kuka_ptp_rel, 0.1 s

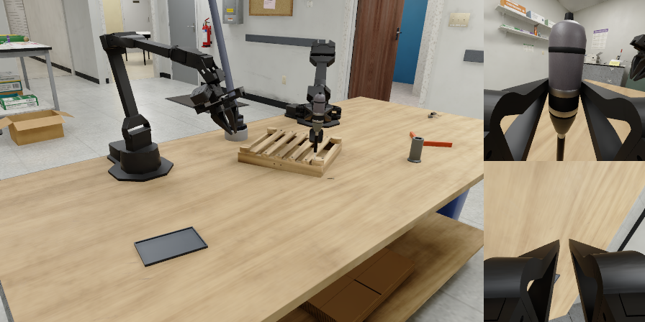R joints 21 -14 114 0 55 82, 403 -339 198, 40 15 -90, 78 46 42, 12. L joints 52 33 91 2 -42 -1, 474 -49 210, 63 -76 15, -77 -64 0, 35. Camera 1199 -961 512, -71 59 -37, 64 77 0

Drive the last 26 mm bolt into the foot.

L: PTP_REL {A1 0.00, A2 -0.15, A3 0.00, A4 0.04, A5 0.23, A6 -0.02}
L: GRIP(24.6)
